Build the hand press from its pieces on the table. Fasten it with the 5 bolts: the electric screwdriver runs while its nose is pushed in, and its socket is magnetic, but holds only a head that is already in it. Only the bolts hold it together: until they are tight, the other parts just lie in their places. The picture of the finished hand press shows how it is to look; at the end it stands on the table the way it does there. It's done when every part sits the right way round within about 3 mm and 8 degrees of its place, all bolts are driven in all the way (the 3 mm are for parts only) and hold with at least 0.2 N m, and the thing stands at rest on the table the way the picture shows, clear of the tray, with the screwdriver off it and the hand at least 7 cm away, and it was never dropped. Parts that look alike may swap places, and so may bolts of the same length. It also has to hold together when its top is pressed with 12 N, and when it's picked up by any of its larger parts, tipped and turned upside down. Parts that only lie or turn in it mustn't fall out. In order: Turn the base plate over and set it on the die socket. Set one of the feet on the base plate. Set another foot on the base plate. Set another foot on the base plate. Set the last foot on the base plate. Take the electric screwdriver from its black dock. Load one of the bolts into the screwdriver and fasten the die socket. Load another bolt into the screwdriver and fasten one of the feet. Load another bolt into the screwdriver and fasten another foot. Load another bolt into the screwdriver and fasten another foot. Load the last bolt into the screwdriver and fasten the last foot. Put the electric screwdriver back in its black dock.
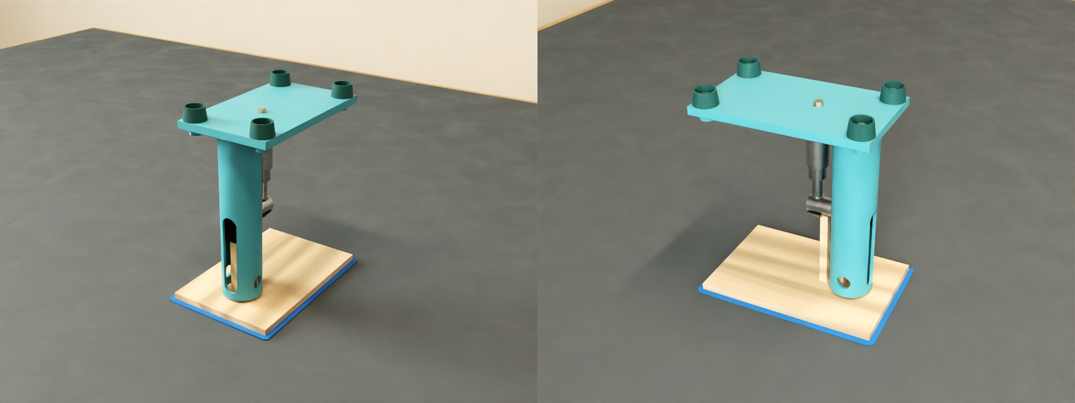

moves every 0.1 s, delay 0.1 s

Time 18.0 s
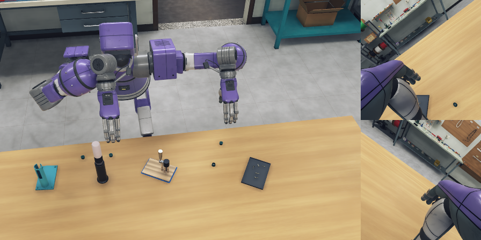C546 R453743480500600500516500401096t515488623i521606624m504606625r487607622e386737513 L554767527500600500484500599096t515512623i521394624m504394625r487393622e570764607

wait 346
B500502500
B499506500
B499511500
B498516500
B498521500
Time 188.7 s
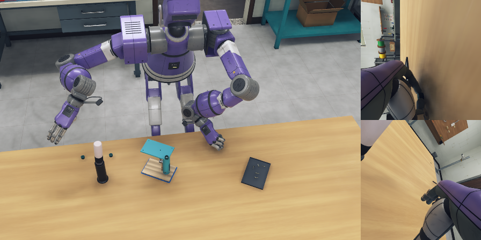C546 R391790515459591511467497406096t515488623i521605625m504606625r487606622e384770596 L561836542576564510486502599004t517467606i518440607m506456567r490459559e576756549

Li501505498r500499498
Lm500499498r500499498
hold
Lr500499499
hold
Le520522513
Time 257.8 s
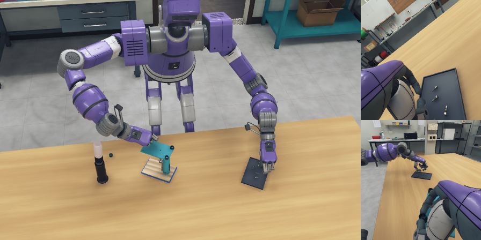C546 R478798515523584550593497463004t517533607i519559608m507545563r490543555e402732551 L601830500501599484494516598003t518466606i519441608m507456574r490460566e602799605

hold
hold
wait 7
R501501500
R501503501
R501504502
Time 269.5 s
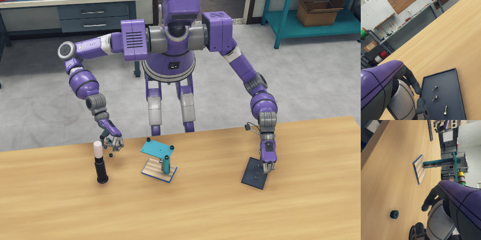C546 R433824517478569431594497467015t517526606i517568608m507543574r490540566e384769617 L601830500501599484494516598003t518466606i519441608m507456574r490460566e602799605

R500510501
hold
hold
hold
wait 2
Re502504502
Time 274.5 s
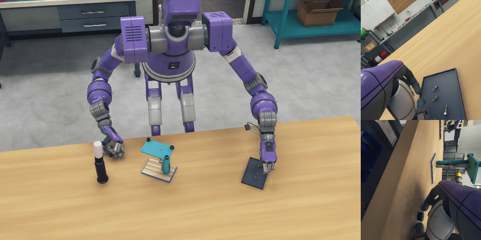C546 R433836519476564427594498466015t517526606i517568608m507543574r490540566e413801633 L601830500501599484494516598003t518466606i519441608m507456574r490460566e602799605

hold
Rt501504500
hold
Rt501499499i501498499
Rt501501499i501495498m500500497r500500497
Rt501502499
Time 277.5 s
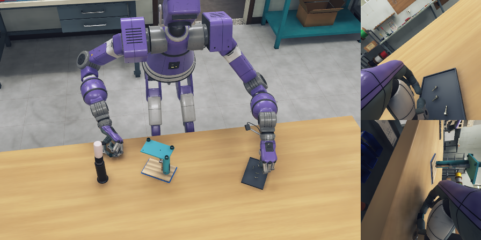C546 R433836519476565428594498467004t518533606i519559608m507545563r490543556e399789629 L601830500501599484494516598003t518466606i519441608m507456574r490460566e602799605

R500495499512500495500
R500496498518500493500e485489476
R499497498523500491500t500503498
R499498499524500491500
R500499499524500491500
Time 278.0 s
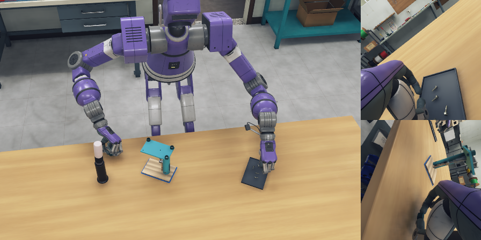C546 R434835520485586451594497466004t518533606i519559607m507545563r490543556e391783618 L601830500501599484494516598003t518466606i519441608m507456574r490460566e602799605

R500500498525500490500
R499500498525500490500
R499500499525500490500
R499501500525500491500
R499501500525500491500
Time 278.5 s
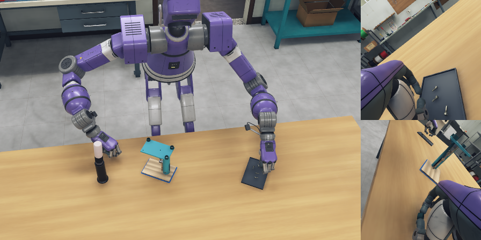C546 R434836521502600495593496465004t518533606i519559607m507545563r490543556e386775599 L601830500501599484494516598003t518466606i519441608m507456574r490460566e602799605

R500502499524500491500
R501503499524500490500
R501503499522500491500
R500504500518500493500
R500504500513500496500
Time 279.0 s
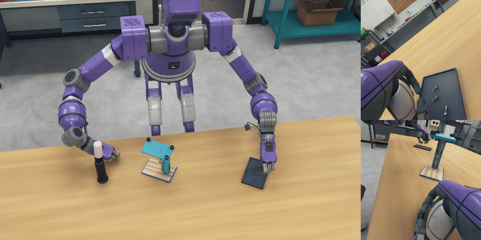C546 R435836522519591537593496463004t518533606i519559607m507545563r490543556e393782583 L601830500501599484494516598003t518466606i519441608m507456574r490460566e602799605

R500503500507500498500
Rt500501499i500497499
Rt500501500i500499500
R500501500t500499500i500501500
Rt500498500i500501500
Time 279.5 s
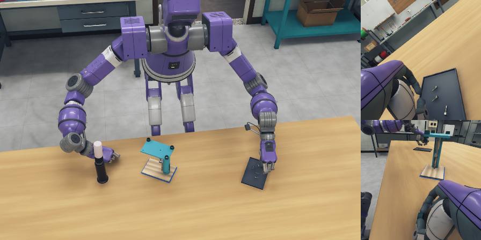C546 R435837523522586545593496463004t518533606i519560608m507545563r490543556e397784578 L601830500501599484494516598003t518466606i519441608m507456574r490460566e602799605

Rt500497500i500502500
Rt500497500i500502500
Rt499493500i499507499m500499503r500499503
Rt499496500i499506500m500499507r500498506
Rm500498507r500498506
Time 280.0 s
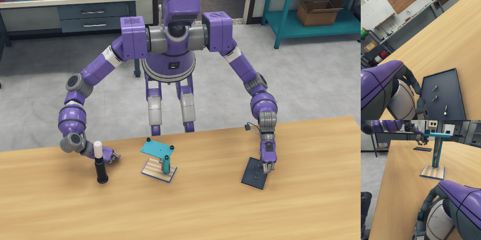C546 R435837523522587545593496463013t517526606i518565607m507544565r490542558e397784578 L601830500501599484494516598003t518466606i519441608m507456574r490460566e602799605

Rm500500506r500499505
Rm500500504r500499504
Rm500501503
Rr500500502
hold
hold
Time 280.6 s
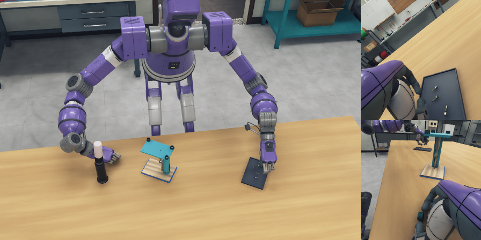C546 R435837523522587545593496463015t517526606i518568608m507544574r490540566e397784578 L601830500501599484494516598003t518466606i519441608m507456574r490460566e602799605

hold
Rm500500501
R500498500499500500500
R500495501497500501500
R500493502492500503500
R500492502487500505500
R501492502482500507500
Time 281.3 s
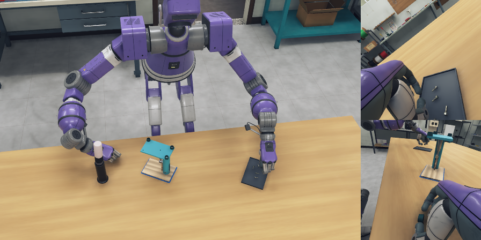C546 R435835523519591538593496463015t517526606i518568608m507544574r490540566e395782581 L601830500501599484494516598003t518466606i519441608m507456574r490460566e602799605

R500494501479500508500
R500495500478500508500
R500495499477500508500
R501496499477500509500
R501497500477500509500
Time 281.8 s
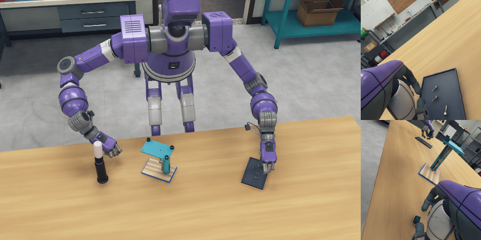C546 R434833521504600499593496464015t517526606i518568608m507544574r490540566e386773594 L601830500501599484494516598003t518466606i519441608m507456574r490460566e602799605

R500497500477500508500
R500497500478500508500e503511531
R500498499477500509500
R499498499477500509500
R499498499477500509500
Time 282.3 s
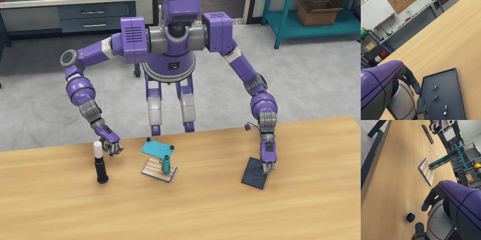C546 R434831519488590458594497466015t517526606i518568608m507544574r490540566e386775610 L601830500501599484494516598003t518466606i519441608m507456574r490460566e602799605

R499498499477500509500
R500498499478500508500
R500499500480500508500
R500499500484500506500
R500500500490500504500
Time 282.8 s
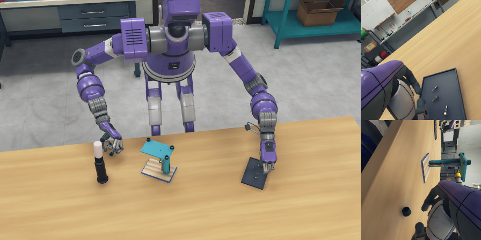C546 R433828518476564427594498467015t517526606i518568608m507544574r490540566e394784626 L601830500501599484494516598003t518466606i519441608m507456574r490460566e602799605

R499500499495500502500
R499500499498500501500
R500500500
hold
hold
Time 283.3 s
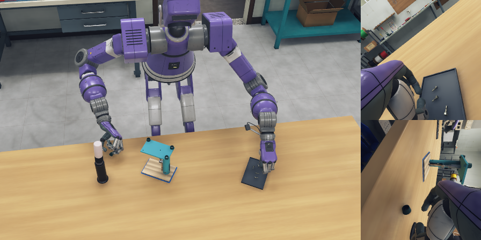C546 R433828517474557422594498467015t517526606i518568608m507544574r490540566e397786629 L601830500501599484494516598003t518466606i519441608m507456574r490460566e602799605

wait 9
R500502501
R501505503500499500500
R502509505
R502512507500499500500
R502513506500499500500
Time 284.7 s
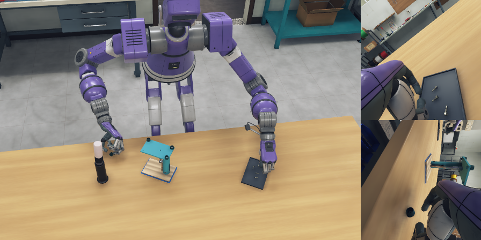C546 R433831519475558422595498468015t517526606i518568608m507544574r490540566e396786630 L601830500501599484494516598003t518466606i519441608m507456574r490460566e602799605

R501512504500499500500
R500510502
R500506500
R500503500
R500501500
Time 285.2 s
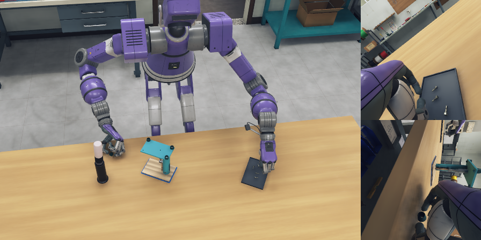C546 R434836520476557422595498469015t517526606i518568608m507544574r490540566e396786630 L601830500501599484494516598003t518466606i519441608m507456574r490460566e602799605

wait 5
R500501500t500501500i499499500
Rt501505500i500495500
hold
hold
Rt500499500
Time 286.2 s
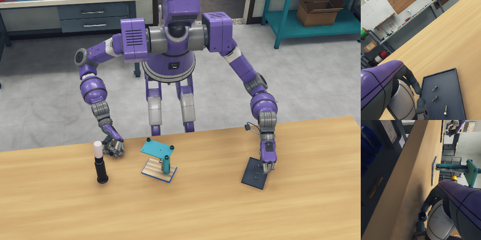C546 R433836520476557422595498469009t517530606i518563608m507544574r490540566e396786630 L601830500501599484494516598003t518466606i519441608m507456574r490460566e602799605

Rt501501499i501497499m500500498r500500498
Rt501503499i501496498m500500497r500500497
Rt501504499i501496498m500500497r500500497
Rt501504499i500496499m500500497r500500497
Rm500500497r500500497
Rm500500497r500500497
